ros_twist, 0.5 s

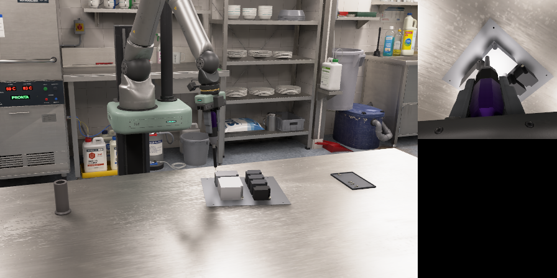R 432 189 210, 10 6 -99, -53 85 0, 31. Base. Camera 1755 -285 595, -90 31 -29, 32 95 2

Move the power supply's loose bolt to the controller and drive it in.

twist: {linear: {x: 0.073, y: -0.009, z: 0.002}, angular: {x: -0.04, y: 0.03, z: 0.00}}
gripper: {position: 0.021}
cmd_vel: {linear: {x: 0.000, y: 0.000}, angular: {z: 0.000}}
